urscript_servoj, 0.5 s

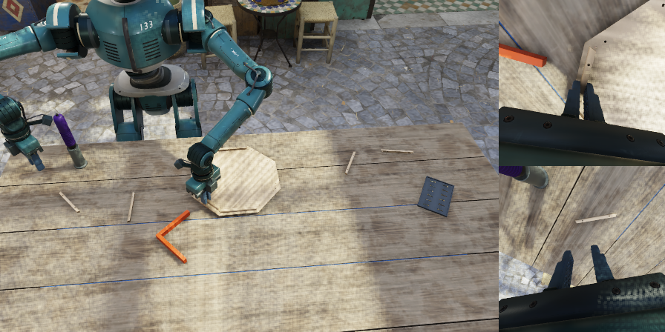R joints 94 62 -97 107 -89 86 -91, 439 -297 182, 0 0 -100, 70 72 0, 30. L joints 76 38 -97 82 -99 73 -88, 510 209 37, 0 -1 -100, -72 69 0, 8. Torso joints 385. Base. Camera 1292 279 1064, -66 6 -75, 9 100 0
servoj([1.6443, 1.0840, -1.6946, 1.8672, -1.5530, 1.5074, -1.5906]) # right
rq_move(186) # right
servoj([1.3198, 0.6634, -1.6885, 1.4351, -1.7333, 1.2762, -1.5326]) # left
rq_move(237) # left
set_torso([0.385])
set_base([0.000, 0.000, 0.0000])

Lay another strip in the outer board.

servoj([1.6441, 1.0847, -1.6942, 1.8669, -1.5518, 1.5067, -1.5922]) # right
servoj([1.3064, 0.6577, -1.6917, 1.4129, -1.7373, 1.2611, -1.5551]) # left
rq_move(255) # left
